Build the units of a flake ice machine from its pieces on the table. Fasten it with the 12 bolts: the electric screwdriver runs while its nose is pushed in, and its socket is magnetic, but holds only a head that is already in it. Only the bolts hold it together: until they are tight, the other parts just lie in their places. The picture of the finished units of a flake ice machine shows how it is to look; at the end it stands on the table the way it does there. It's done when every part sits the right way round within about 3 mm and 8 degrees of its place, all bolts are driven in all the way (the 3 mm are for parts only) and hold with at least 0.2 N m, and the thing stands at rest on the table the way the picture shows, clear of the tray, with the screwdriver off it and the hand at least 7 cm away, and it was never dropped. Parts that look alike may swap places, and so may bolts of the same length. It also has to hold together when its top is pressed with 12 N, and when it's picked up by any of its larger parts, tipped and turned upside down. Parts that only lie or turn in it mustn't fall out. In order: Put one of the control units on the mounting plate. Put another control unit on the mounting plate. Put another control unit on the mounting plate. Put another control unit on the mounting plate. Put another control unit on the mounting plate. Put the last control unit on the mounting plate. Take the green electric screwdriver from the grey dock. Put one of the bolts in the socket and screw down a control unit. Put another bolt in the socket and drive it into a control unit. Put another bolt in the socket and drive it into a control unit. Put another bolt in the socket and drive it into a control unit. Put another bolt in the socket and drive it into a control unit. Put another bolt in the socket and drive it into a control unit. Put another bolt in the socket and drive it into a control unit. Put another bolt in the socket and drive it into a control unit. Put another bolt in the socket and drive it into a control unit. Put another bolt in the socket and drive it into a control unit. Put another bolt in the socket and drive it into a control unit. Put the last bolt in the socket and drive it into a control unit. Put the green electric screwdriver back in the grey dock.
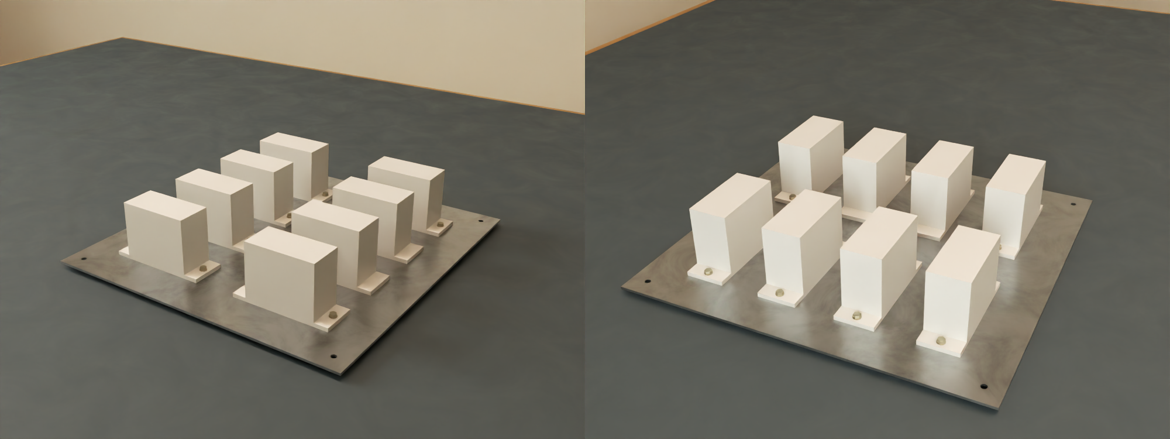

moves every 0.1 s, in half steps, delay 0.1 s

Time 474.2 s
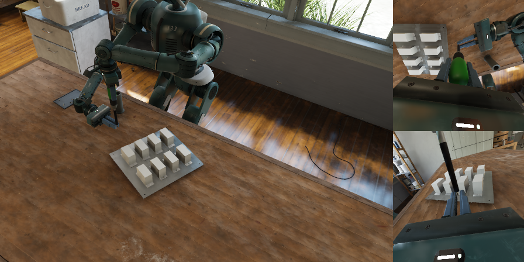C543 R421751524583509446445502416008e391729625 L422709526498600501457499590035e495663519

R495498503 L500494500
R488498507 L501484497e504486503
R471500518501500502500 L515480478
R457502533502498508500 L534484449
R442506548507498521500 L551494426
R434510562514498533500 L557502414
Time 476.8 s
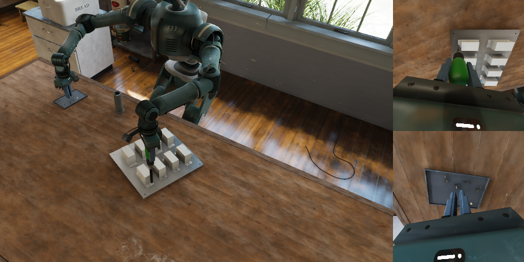C543 R344767596500600497469497405008e361699669 L466726459498600500457499590035e519674512

hold
hold
hold
R500500500
hold
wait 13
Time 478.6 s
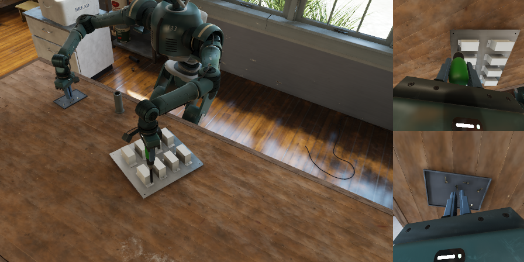C543 R344768596500600497469497405008e361699669 L466726460498600500457499590035e519674512

R504504498500504500500 L498500501
R506506499500506500500 L496502500
R506510499500506500500 L493502499
R504510500500504500500 L492502498
R503510501 L495502498
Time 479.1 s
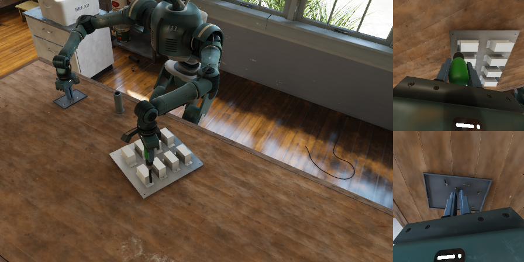C543 R345770596500600497465497406008e362700669 L465726460498600501457499590035e518674512

R501508502 L497502499
R500508500 L498502501
R500506500 L498504501
R500504500 L500504500
L500504500
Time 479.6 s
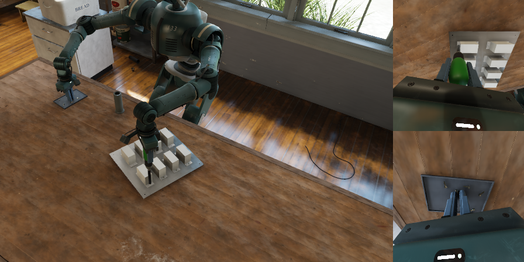C543 R345771596500600497465497406008e362701668 L465728459498600501457499590035e517675512

L500502500
hold
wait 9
R500502500500500500492
L500500500
L498502501
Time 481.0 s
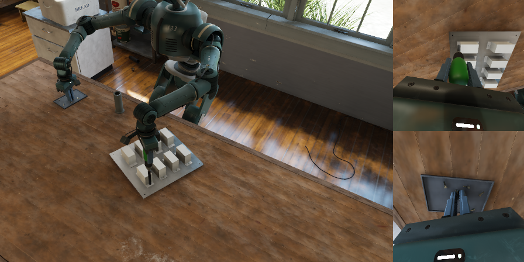C543 R345771596500600497465497406003e362701668 L465728459498600501457499590035e517675512

L498504501
L498506501
L500508500
L500512500
L500514500
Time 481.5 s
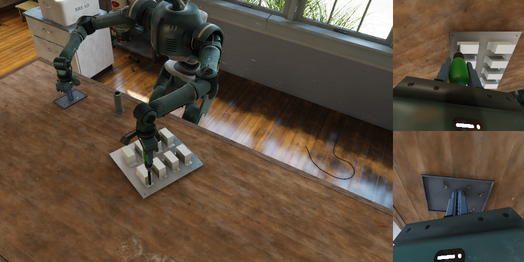C543 R345771596500600497465497406002e362701668 L465729459498600500457499590035e516676512

L500514500
hold
R500500500
R500494500
R500484500
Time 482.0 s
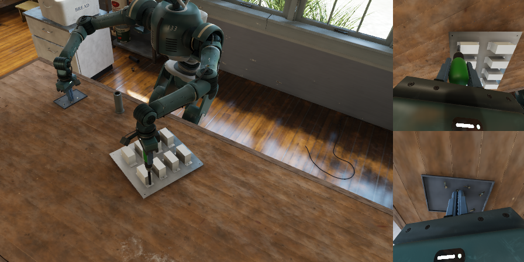C543 R345771596500600497465497406002e362701668 L464730459498600500457499590035e516676512

R505470493496502497500
R516464484495502491500 L502512499
R540470460489502481500
R562478438484504470500
R578486425480506463500
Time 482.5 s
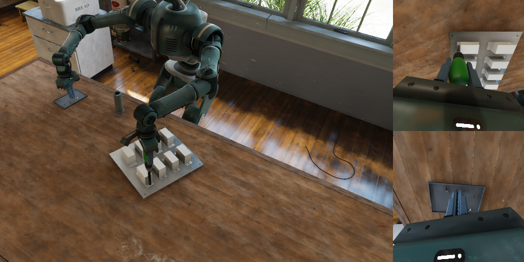C543 R351764591509599491463495407002e361699668 L465730459498600500457499590035e516676512

R585488419478506460500
R587488418477506458500
R585486419477506458500
R587486418479506457500
R587484418479506457500
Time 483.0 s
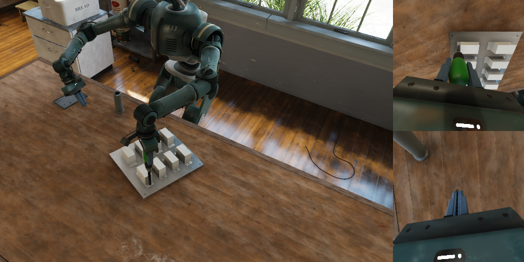C543 R373761570543586471456492411002e364706659 L465730459498600500457499590035e516676512

R585484419479506457500 L500512500
R584484420479506457500
R584484420480504456500
R584482420480504456500
R585482421480504456500
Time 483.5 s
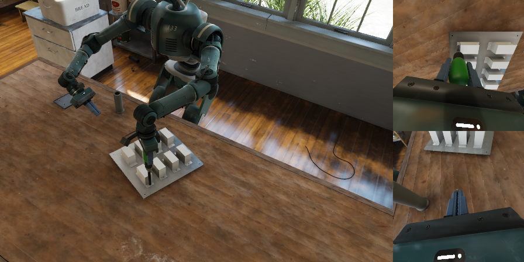C543 R396757549570556455449495414002e371717647 L465730459498600500457499590035e516676512

R583480422481504458500
R576480426482504460500
R566482434484504463500 L500512500
R551488447486502471500
R541490459490500478500
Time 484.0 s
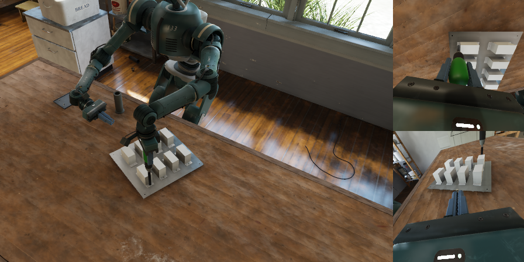C543 R416752530582520447446500416002e385727632 L465730459498600500457499590035e516676512

R527494471494500485500
R515496482497502490500
R507498492
R503500496499500498500
L502512499
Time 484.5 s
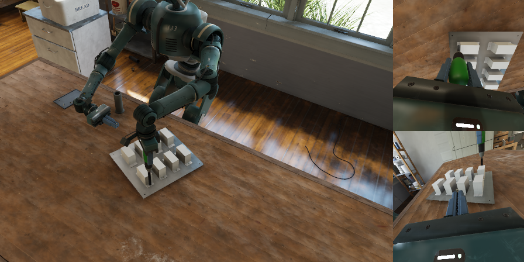C543 R421751524583509446445502416002e392729625 L464731459498600500457499590035e516676512

hold
hold
hold
hold
L500512500
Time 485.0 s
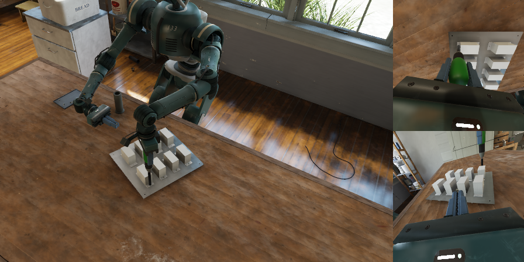C543 R421751524584509446446502416002e392729625 L465731459498600500457499590035e516676512

hold
hold
hold
hold
hold
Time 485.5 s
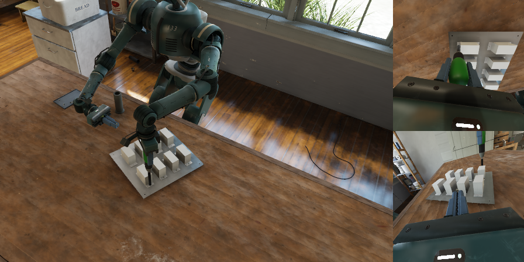C543 R421751524584509446446502416002e392729625 L465731459498600500457499590035e516676512

hold
hold
hold
hold
hold
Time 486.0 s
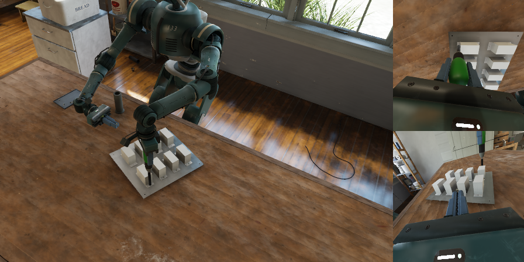C543 R421751524584509446446502416002e392729625 L465731459498600500457499590035e516676512

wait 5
L500506500
L500496500
L502484499
L502468499
L502440499
L497426504
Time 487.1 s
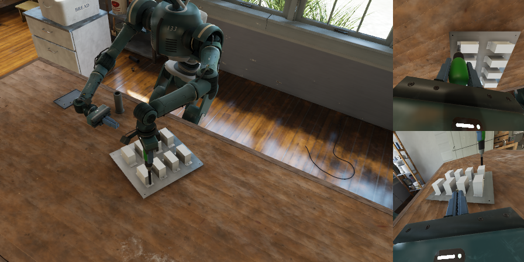C543 R421751524584509446446502416002e392729625 L465726459498600501457499590035e517675512

L491428512
L482440530
L468456554
L458470573
L448478584
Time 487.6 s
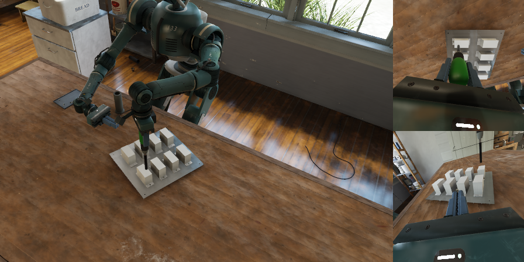C543 R421751524584509446446502416002e392729625 L460711467498600500457499590035e517668513

L445482587
L444482588e489484504
L445482587
L445482587
L446484589
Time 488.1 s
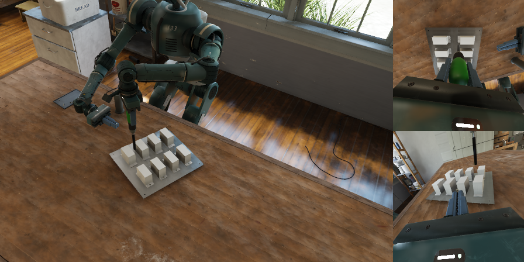C543 R421751524584509446446502416002e392729625 L446707490498600500457499590035e516665514

L446484589
L448484588
L447482586
L447482586
L447482586e450480521
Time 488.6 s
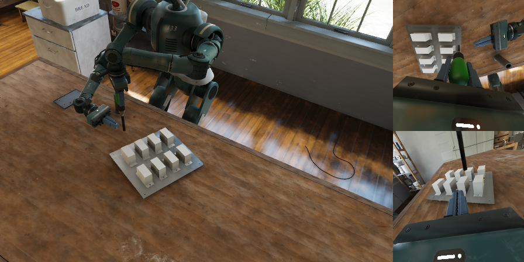C543 R421751524584509446446502416002e392729625 L432703513498600500457499590035e506662516

L455490575
L469506551
L484514525
L495510507
hold
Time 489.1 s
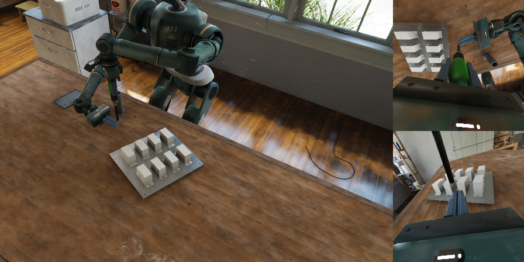C543 R421751524584509446446502416002e392730625 L423703527498600500457499590035e497660519

hold
L500498500
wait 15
L500502500
L497504499
L495510496
L492514493
L494512494
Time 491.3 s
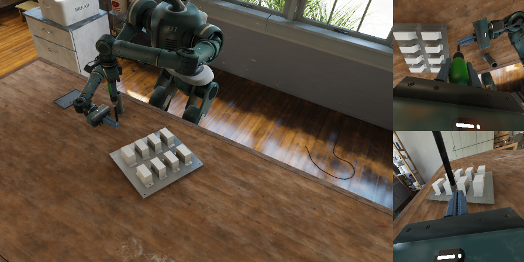C543 R421751524584509446446502416002e392730625 L423704527498600500457499590035e496661519

L497508499
L500506500
L500508500
L500510500
R500498500 L500512500
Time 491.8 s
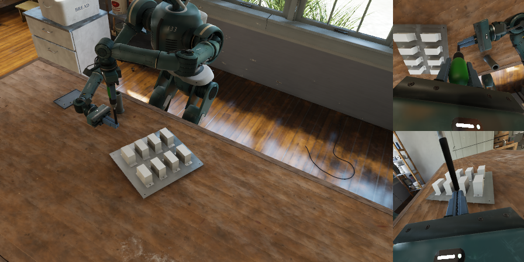C543 R421751524584509446446502416002e392730625 L422707526498600500457499590035e495662519

L501512502
L501514502
L501514502
hold
L502508499
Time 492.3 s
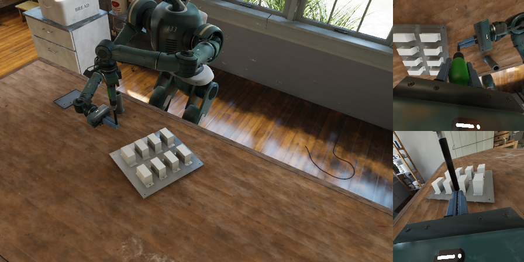C543 R421752524584510446445502416002e392730625 L422709526498600500457499590035e495663519

hold
L500502500
L500496500
L500496500
L500498500
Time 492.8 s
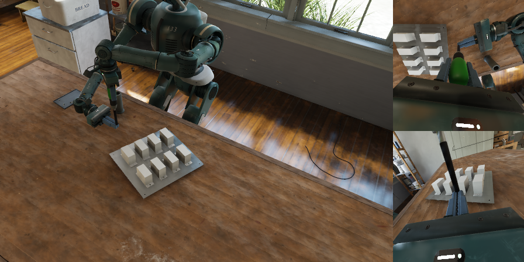C543 R421751524584509446445502416001e392730625 L422709526498600500457499590035e495663519

hold
hold
hold
hold
hold
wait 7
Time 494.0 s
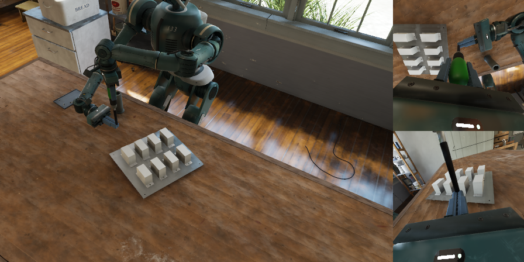C543 R421751524584509446446502416001e392730625 L422708526498600500457499590035e495663519

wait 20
R500500500500500500514
R500500500500500500508
hold
hold
R497498504 L500494500
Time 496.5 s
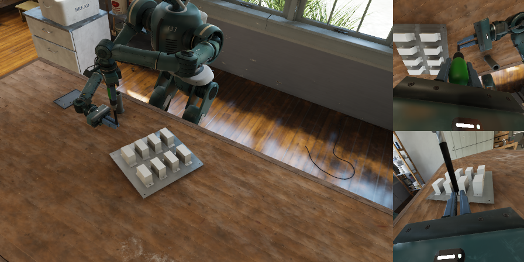C543 R421751524584509446446502416008e392730625 L422708526498600501457499590035e495663519

R487496509 L500486500
R472498520506502499500 L508482486
R460502531520502498500 L524486464
R452506545544506496505 L541494441
R447510557569512496500e434466559 L550502425
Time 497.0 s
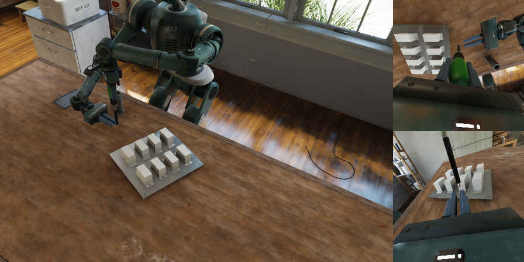C543 R416751528583512446445507417008e388729629 L424706523498600500457499590035e498662518

R446514564584520495500 L555508417
R445514567588526495497 L556510414
R446514568588532495500 L556510414
R446512568587538496500 L556508414
R445514569583544497500 L556508414
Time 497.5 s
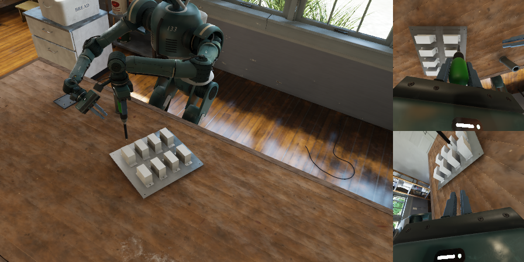C543 R402754545574546451433559454010e372718644 L438708501498600501457499590035e510665514

R444512568581550501500 L554508415
R442512569577556503500 L549514423
R442512569573560503500 L540522437
R440512570569564505500 L528532455
R440510570567568509500 L515544473
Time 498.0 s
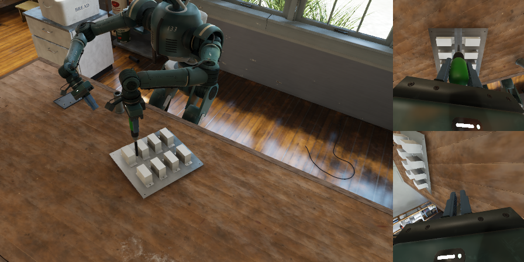C543 R387757564553577465431564535010e363703656 L451712481498600501457498590035e517668513

R440510570561572512500 L508548489
R440510570556574515500 L503546496e505512497
R440508570551578518500 L500536500
R440508570544580521500 L500524500
R441510571539582524500 L500514500
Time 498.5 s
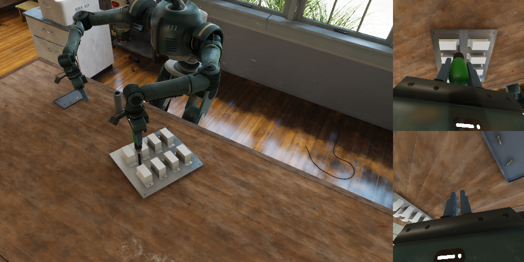C543 R372759583526595485472523593010e360691665 L453724477498600500457499590035e518672512

R440508570533582527500
R452516558525568525500
R469530540517546518500
R483536523508526510500
R493534508
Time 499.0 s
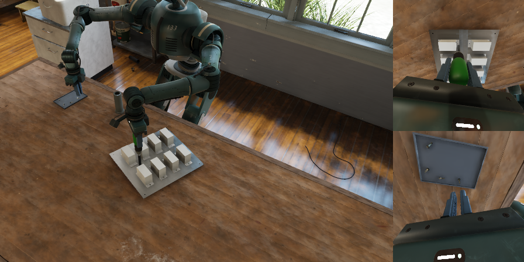C543 R360763598501600502532498595010e360688670 L453726477498600500457499590035e518673512

R499522503501502502500
R502510499
hold
hold
hold
hold
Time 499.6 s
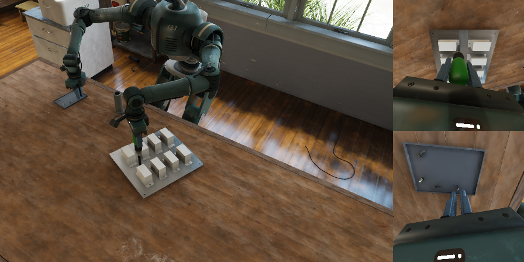C543 R359768599499600503536497593010e360690670 L453726477498600500457499590035e518673512

hold
hold
hold
hold
hold
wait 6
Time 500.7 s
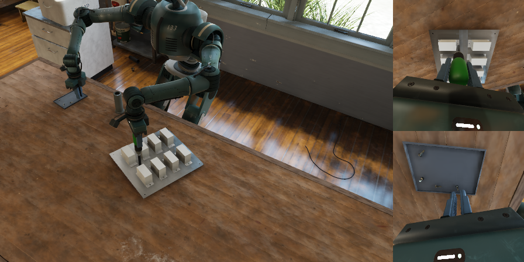C543 R359768599499600503536497593010e360690670 L453726477498600500457499590035e518673512

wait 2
R496500502
R492502502 L499500498
R487504505 L497502495
R482504508 L496504493
R478506510500498500500 L497502495
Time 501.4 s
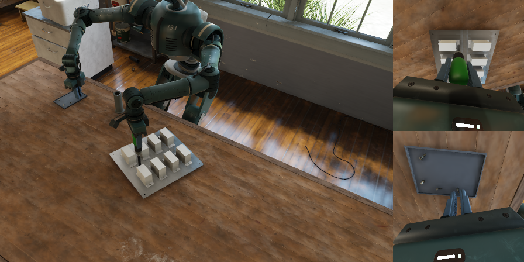C543 R357768600499600503536497593010e360690670 L453726476498600501457499590035e518673512

R480506509 L498502496
R487508505 L499502498
R494508501 L500504500
R500508500 L500504500
R500506500 L500504500
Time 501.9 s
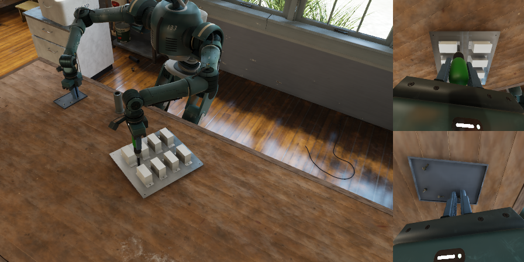C543 R353770601500600503535497594010e360691671 L452728476498600500457499590035e517674512

R500506500 L500502500
L498502501
hold
hold
hold
hold
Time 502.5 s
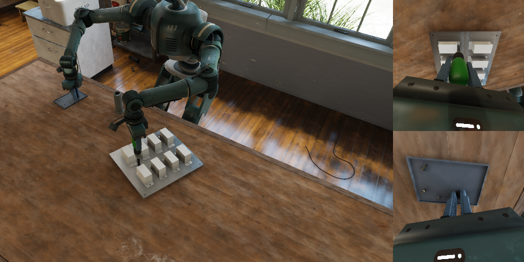C543 R353771601499600503535497594010e360691671 L452729475498600500457499590035e516674512

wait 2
R500500500500500500496
L501498502
L501500502
R500498500 L500502500
R500494500 L500504500
R496490502 L500506500
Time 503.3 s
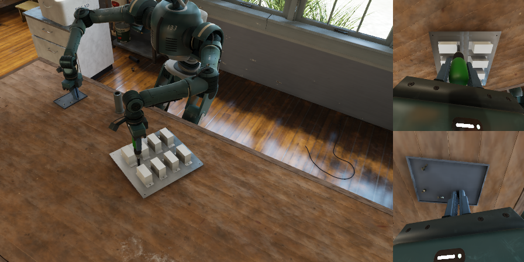C543 R353771601499600504535497594006e360691671 L452729476498600500457499590035e517674512

R492488507 L501510502
R486494508 L501514502
R484502509 L500514500
R489508506
R495510503 L500512500
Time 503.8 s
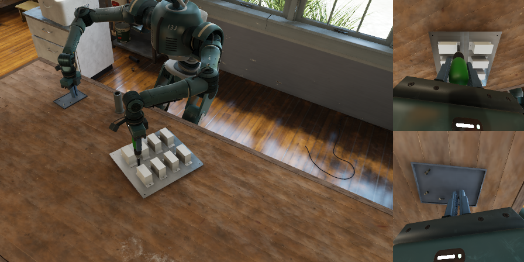C543 R351770603499600503535497594006e360690672 L452730476498600500457499590035e517675512

R500508500
R500506500500500500504
hold
hold
R501498497
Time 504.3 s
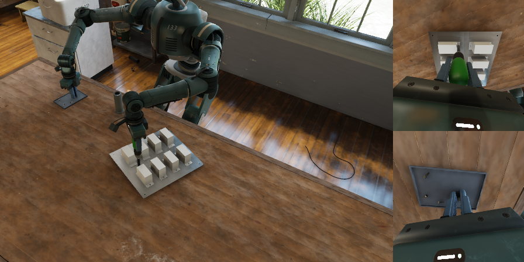C543 R350771603499600503535497594010e360691672 L452730476498600500457499590035e517675512

R501494497
R503488496
R505482497 L500512500
R517484493500500500503
R530492488 L503512501
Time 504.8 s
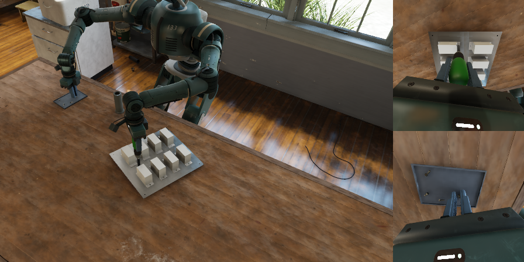C543 R351769603499600503535497594010e360690672 L452730476498600500457499590035e517675512

R528498489502500499496
hold
R502500499500500500500 L500512500
hold
hold
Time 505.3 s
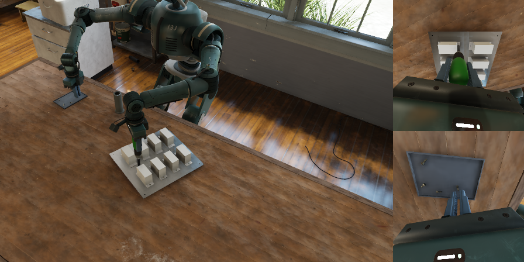C543 R356768601500600504535497594008e360690671 L452730476498600500457499590035e517675512

hold
hold
hold
hold
hold
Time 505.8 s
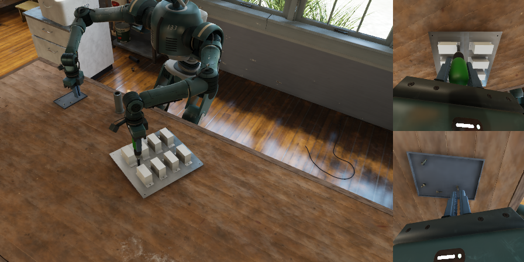C543 R356768601500600503535497594008e360690671 L452730476498600500457499590035e517675512

hold
L500512500
hold
hold
hold
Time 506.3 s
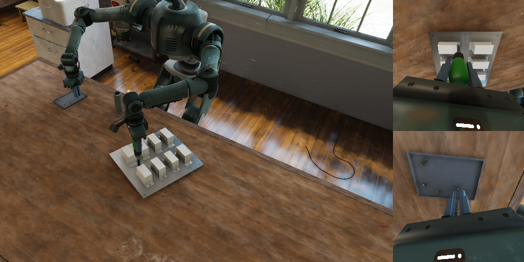C543 R356768601500600503535497594008e360690671 L452730476498600500457499590035e517675512

hold
hold
hold
L500512500
hold
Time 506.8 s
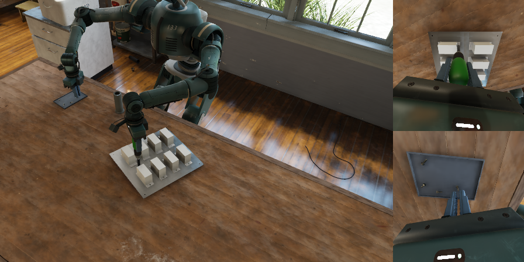C543 R356768601500600503535497594008e360690671 L452731476498600500457499590035e517675512

hold
hold
hold
hold
L500512500
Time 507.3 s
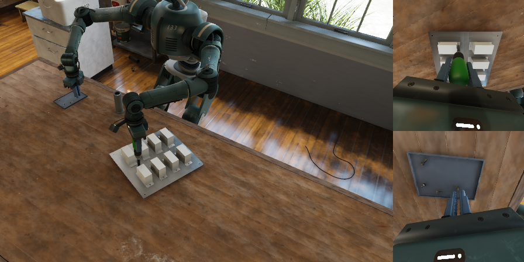C543 R356768601500600503535497594008e360690671 L452731476498600500457499590035e517675512

hold
hold
hold
hold
hold
